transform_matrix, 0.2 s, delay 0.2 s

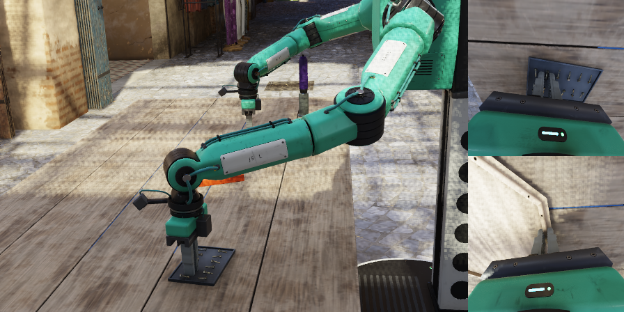R 560 -229 24, 0 0 -100, 13 -99 0, 8. L 549 745 15, 0 0 -100, -14 -99 0, 10. Base. Camera 268 1773 589, 17 -94 -31, -99 -16 -5
right matrix: 0.992 0.129 -0.002 0.560 0.129 -0.992 0.000 -0.229 -0.002 0.000 -1.000 0.024; gripper: 0.008
left matrix: 0.991 -0.136 0.000 0.549 -0.136 -0.991 -0.002 0.745 0.001 0.002 -1.000 0.015; gripper: 0.010
base: 0.000 0.000 0.000

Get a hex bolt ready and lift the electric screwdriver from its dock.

right matrix: 0.991 0.135 0.002 0.561 0.135 -0.991 -0.004 -0.230 0.001 0.004 -1.000 0.021; gripper: 0.023
left matrix: 0.991 -0.136 -0.001 0.549 -0.136 -0.991 -0.004 0.745 0.000 0.004 -1.000 0.012; gripper: 0.002
